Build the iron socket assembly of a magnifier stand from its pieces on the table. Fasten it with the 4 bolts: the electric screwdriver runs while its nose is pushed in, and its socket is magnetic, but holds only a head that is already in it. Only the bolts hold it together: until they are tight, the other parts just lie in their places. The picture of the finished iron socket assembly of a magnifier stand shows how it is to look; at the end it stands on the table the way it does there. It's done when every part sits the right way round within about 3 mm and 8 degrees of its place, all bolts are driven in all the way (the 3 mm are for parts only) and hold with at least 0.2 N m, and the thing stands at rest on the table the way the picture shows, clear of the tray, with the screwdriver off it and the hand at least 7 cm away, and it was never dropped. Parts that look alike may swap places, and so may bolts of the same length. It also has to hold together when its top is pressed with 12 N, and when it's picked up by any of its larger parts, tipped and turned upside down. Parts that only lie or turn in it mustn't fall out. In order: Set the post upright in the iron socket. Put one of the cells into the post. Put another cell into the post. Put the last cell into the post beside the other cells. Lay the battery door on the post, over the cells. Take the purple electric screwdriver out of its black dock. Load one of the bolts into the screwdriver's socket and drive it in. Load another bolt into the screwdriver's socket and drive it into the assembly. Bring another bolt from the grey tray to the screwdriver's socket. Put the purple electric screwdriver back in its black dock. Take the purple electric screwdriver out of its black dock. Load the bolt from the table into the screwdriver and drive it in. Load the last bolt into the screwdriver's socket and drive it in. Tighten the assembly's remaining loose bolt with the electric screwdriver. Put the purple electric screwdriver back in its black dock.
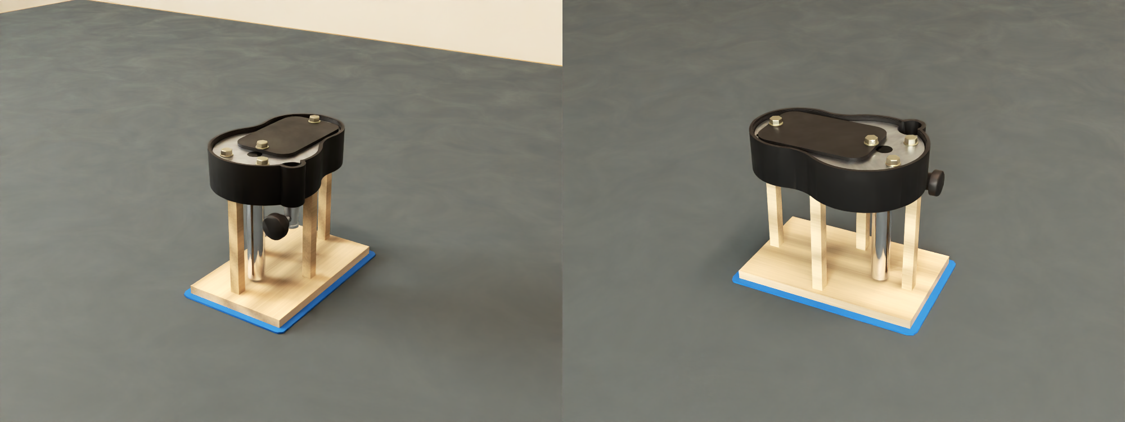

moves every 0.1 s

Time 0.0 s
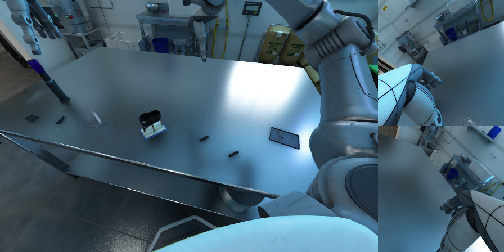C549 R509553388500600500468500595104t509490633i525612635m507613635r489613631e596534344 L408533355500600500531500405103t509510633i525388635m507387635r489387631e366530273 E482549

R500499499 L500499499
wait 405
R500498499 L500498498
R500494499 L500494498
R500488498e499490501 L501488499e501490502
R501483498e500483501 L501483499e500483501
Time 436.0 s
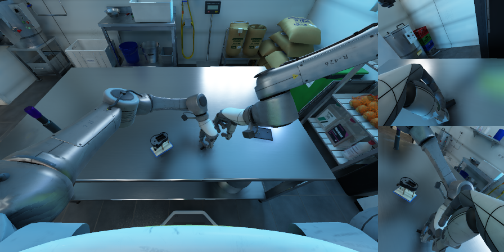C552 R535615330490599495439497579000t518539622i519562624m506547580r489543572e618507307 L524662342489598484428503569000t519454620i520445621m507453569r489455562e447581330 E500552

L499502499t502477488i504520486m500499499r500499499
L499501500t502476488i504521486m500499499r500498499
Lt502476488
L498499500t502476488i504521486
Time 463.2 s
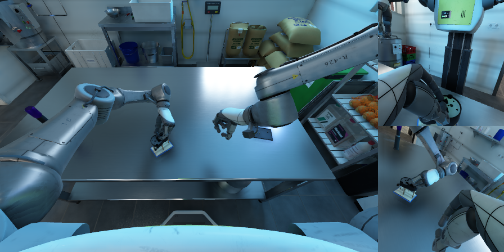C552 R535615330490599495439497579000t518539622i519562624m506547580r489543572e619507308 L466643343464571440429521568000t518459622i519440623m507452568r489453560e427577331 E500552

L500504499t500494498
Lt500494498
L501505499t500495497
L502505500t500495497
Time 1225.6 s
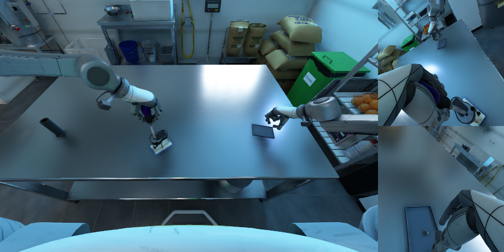C552 R613649367494600498440498580004t517536622i519565623m507547580r489543571e648547282 L463606342492600499406492466021t516467632i526430634m508430633r489454560e370528298 E500552

Lt491470487
L501499498t491470487
L501500497t491470487
Lt491470487
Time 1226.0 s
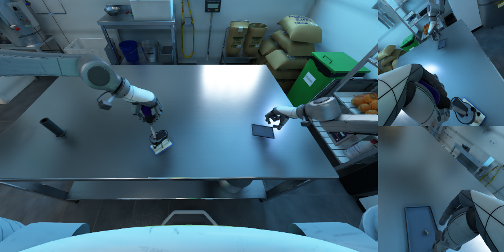C552 R613649367494600498440498580004t517536622i519565623m507547580r489543571e649547282 L463606342491600499406492466021t516467632i526430634m508430633r489454560e370528299 E500552

Lt491469487
Lt491470487
Lt491470487
Lt491470487
Lt491470487
Lt491469487
Lt491469487
Lt491470487
Lt491470487
Lt491470487
Lt491469487
Lt491469487
Lt491469487
Lt491470487
Lt491470487
Lt491470487
Lt491469487
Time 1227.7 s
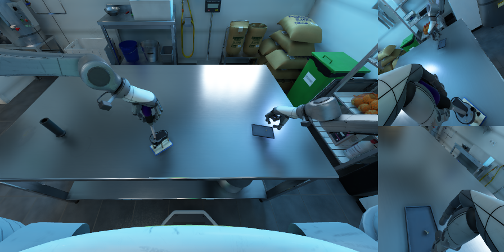C552 R613649367494600498440498580004t517536622i519565623m507547580r489543571e649547282 L463606341491600500406492466021t516467632i526430634m508430633r489454560e370528299 E500552

Lt491469487
Lt491469487
Lt491470487
Lt491470487
Lt491469487
Lt491469487
Lt491469487
Lt491469487
Lt491470487
Lt491469487
Lt491469487
Lt491469487
Lt491469487
Lt491469487
Lt491469487
Lt491469487
Lt491469487
Lt491469487
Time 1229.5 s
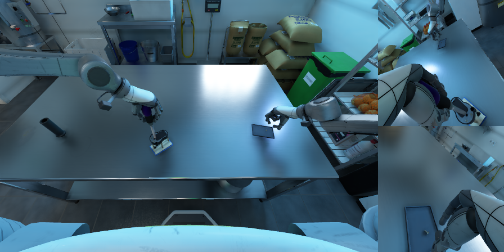C552 R613649367494600498440498580004t517536622i519565623m507547580r489543571e649547282 L463606341491600500406492466021t516467632i526430634m508430633r489454560e370528299 E500552

Lt491469487
Lt491469487
Lt491469487
Lt491469487
Lt491469487
Lt491469487
Lt491469487
Lt491469487
Lt491469487
Lt491469487
Lt491469487
Lt491469487
Lt491469487
Lt491469487
Lt491469487
Lt491469487
Lt491469487
Lt491469487
Lt491469487
Lt491469487
Lt491469487
Lt491469487
Lt491469487
Lt491469487
Lt491469487
Lt491469487
Lt491469487
Lt491469487
Lt491469487
Lt491469487
Lt491469487
Lt491469487
Lt491469487
Lt491469487
Lt491469487
Lt491469487
Lt491469487
Lt491469487
Lt491469487
Lt491469487
Lt491469487
Lt491469487
Lt491469487
Lt491469487
Lt491469487
Lt491469487
Lt491469487
Lt491469487
Lt491469487
Lt491469487
Lt491469487
Lt491469487
Lt491469487
Lt491469487
Lt491469487
Lt491469487
Lt491469487
Lt491469487
Lt491469487m499510496
Lt491469487
Lt491469487
Lt491469487m500511496
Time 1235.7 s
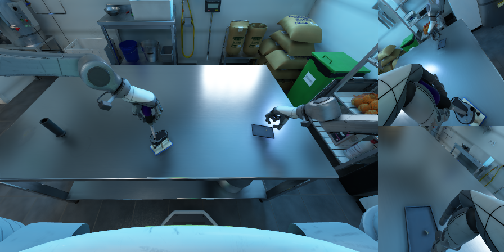C552 R613649367494600498440498580004t517536622i519565623m507547580r489543571e649547282 L463606341491600500406492466021t516467632i526430634m507430633r489454560e370528299 E500552

L499501499t491469487
L499502499t491469487
Lt491469487
L500502498t491469487
Lt491469487
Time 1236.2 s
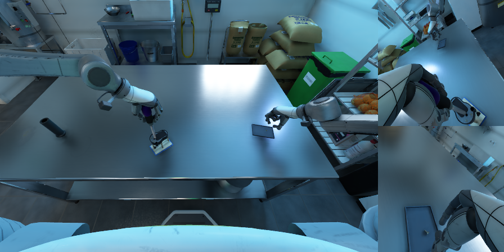C552 R613649367494600498440498580004t517536622i519565623m507547580r489543571e649547282 L463606342491600500406492466021t516467632i526430634m507430633r489454560e370528299 E500552

L499502499t491469487
L499503499t491469487
Lt491469487
Lt491469487
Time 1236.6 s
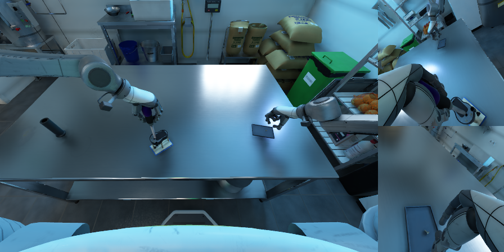C552 R613649367494600498440498580004t517536622i519565623m507547580r489543571e649547282 L463607342491600500406492466021t516467632i526430634m507430633r489454560e370528299 E500552

Lt491469487
Lt491469487
Lt491469487
L499500498t491469487
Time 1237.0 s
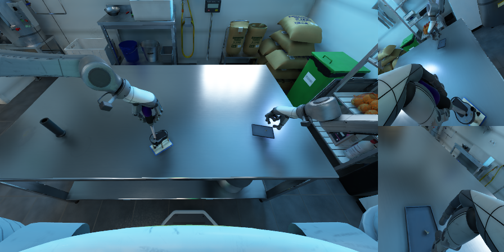C552 R613649367494600498440498580004t517536622i519565623m507547580r489543571e649547282 L463607342491600500406492466021t516467632i526430634m507430633r489454560e370528299 E500552

L499498498t491469487
L499498498t491469487
Lt491469487
Lt491469487
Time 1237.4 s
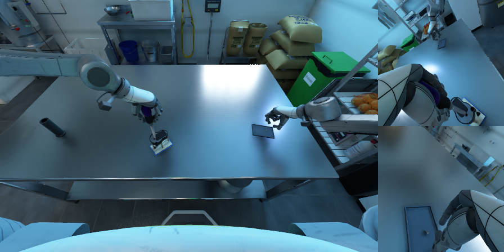C552 R613649367494600498440498580004t517536622i519565623m507547580r489543571e649547281 L463606341491600500406492466021t516467632i526430634m507430633r489454560e370528298 E500552

Lt491469487
Lt491469487
Lt491469487
Lt491469487
Lt491469487
Lt491469487
Lt491469487
Lt491469487
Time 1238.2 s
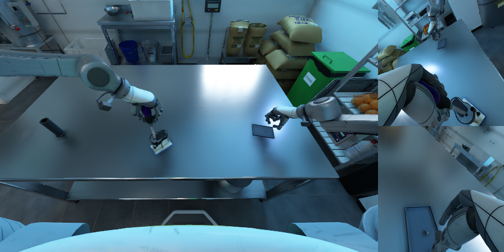C552 R613649367494600498440498580004t517536622i519565623m507547580r489543571e649547281 L463606341491600500406492466021t516467632i526430634m507430633r489454560e370528298 E500552

Lt491469487
Lt491469487
Lt491469487
Lt491469487
Lt491469487
Lt491469487
Lt491469487
Lt491469487
Lt491469487m499511495
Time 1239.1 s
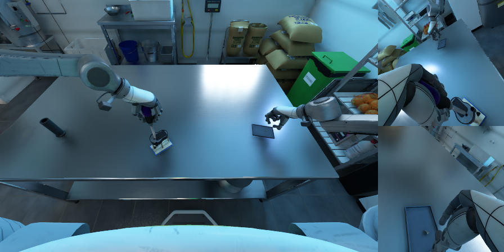C552 R613649367494600498440498580004t517536622i519565623m507547580r489543571e649547281 L463606341491600500406492466021t516467632i526430634m507430633r489454560e370528298 E500552

Lt491469487
Lt491469487
Lt491469487m500511495
Lt491469487
Lt491469487
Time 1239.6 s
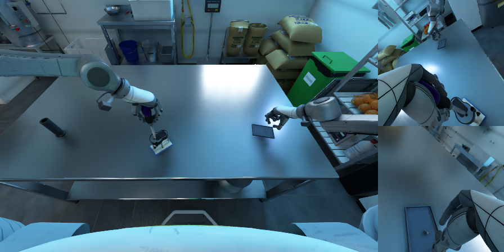C552 R613649367494600498440498580004t517536622i519565623m507547580r489543571e649547281 L463606341491600500406492466021t516467632i526430634m507430633r489454560e370528298 E500552

Lt491469487
Lt491469487
Lt491469487
Lt491469487
Lt491469487
Lt491469487
Lt491469487
Lt491469487
Lt491469487
Lt491469487
Lt491469487
Lt491469487
Lt491469487
Lt491469487
Lt491469487
Lt491469487
Lt491469487
Lt491469487
Lt491469487
Lt491469487
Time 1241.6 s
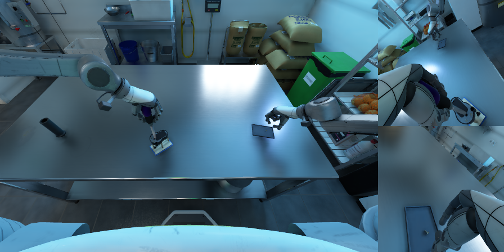C552 R613649367494600498440498580004t517536622i519565623m507547580r489543571e649547281 L463606341491600500406492466021t516467632i526430634m507430633r489454560e370528298 E500552

Lt491469487
Lt491469487
Lt491469487
Lt491469487
Lt491469487
Lt491469487
Lt491469487
Lt491469487
Lt491469487
Lt491469487
Lt491469487
Lt491469487
Lt491469487
Lt491469487
Lt491469487
Lt491469487
Lt491469487
Lt491469487
Lt491469487
Lt491469487
Lt491469487
L499500499t491469487
L499501499t491469487
L499502498t491469487
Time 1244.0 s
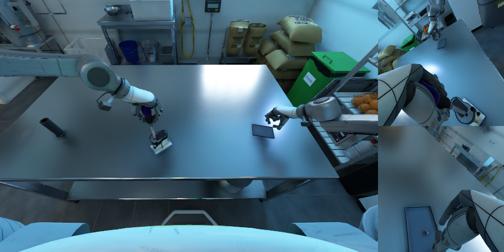C552 R613649367494600498440498580004t517536622i519565623m507547580r489543571e649547282 L463606341491600500406492466021t516467632i526430634m507430633r489454560e370528298 E500552

L499503498t491469487
L499503499t491469487
Lt491469487
Lt491469487
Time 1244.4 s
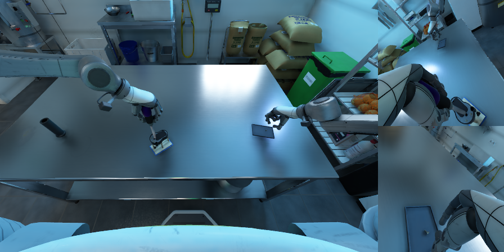C552 R613649367494600498440498580004t517536622i519565623m507547580r489543571e648547282 L463607342491600500406492466021t516467632i526430634m507431633r489454560e370528299 E500552

Lt491469487
L499503498t491469487
Lt491469487
Lt491469487
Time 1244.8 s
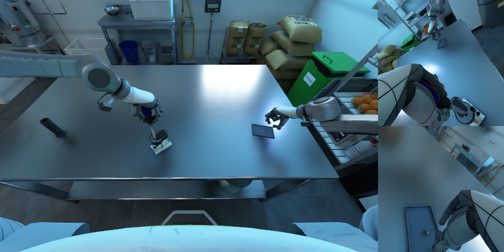C552 R613649367494600498440498580004t517536622i519565623m507547580r489543571e648547282 L463607341491600500406492466021t516467632i526430634m507430633r489454560e370528299 E500552

L499502499t491469487
L499501499t491469487
L499500498t491469487
L499499498t491469487
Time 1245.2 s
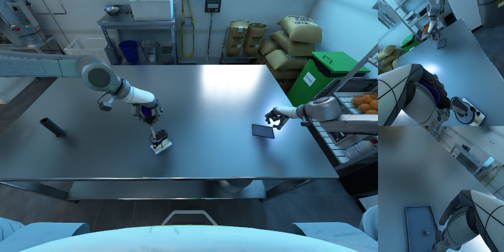C552 R613649367494600498440498580004t517536622i519565623m507547580r489543571e648547282 L463607341491600500406492466021t516467632i526430634m507430633r489454560e370528299 E500552

L500498499t491469487
L500498499t491469487
Lt491469487
Lt491469487
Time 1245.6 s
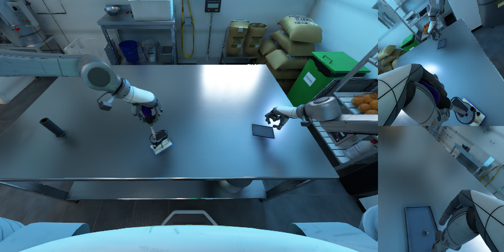C552 R613649367494600498440498580004t517536622i519565623m507547580r489543571e649547281 L463606341491600500406492466021t516467632i526430634m507430633r489454560e370528299 E500552

Lt491469487
Lt491469487
Lt491469487
Lt491469487
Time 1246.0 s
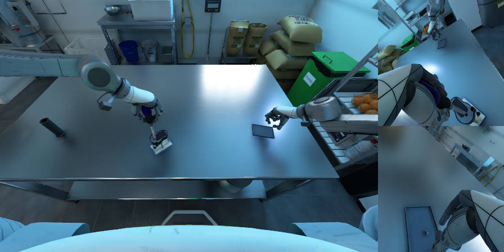C552 R613648367494600498440498580004t517536622i519565623m507547580r489543571e649547281 L463606341491600500406492466021t516467632i526430634m507430633r489454560e370528299 E500552

Lt491469487
Lt491469487
Lt491469487
Lt491469487
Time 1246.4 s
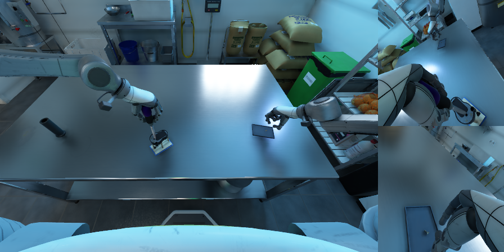C552 R614649367494600498440498580004t517536622i519565623m507547580r489543571e649547281 L463606341491600500406492466021t516467632i526430634m507430633r489454560e370528299 E500552

Lt491469487
Lt491469487
Lt491469487
Lt491469487
Lt491469487
Lt491469487
Lt491469487
Lt491469487
Lt491469487
Lt491469487
Lt491469487
Lt491469487
Lt491469487
Lt491469487
Lt491469487
Lt491469487
Lt491469487
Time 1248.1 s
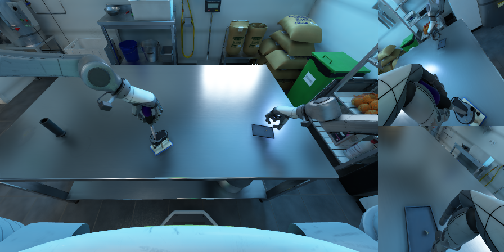C552 R613649367494600498440498580004t517536622i519565623m507547580r489543571e649547281 L463606341491600500406492466021t516467632i526430634m507430633r489454560e370528299 E500552

Lt491469487
Lt491469487
Lt491469487
Lt491469487
Lt491469487
Lt491469487
Lt491469487
Lt491469487
Lt491469487
Lt491469487
Lt491469487
Lt491469487
Lt491469487
Lt491469487
Lt491469487
Lt491469487
Lt491469487
Lt491469487
Lt491469487
Lt491469487
Lt491469487
Lt491469487
Lt491469487
Lt491469487
Lt491469487
Lt491469487
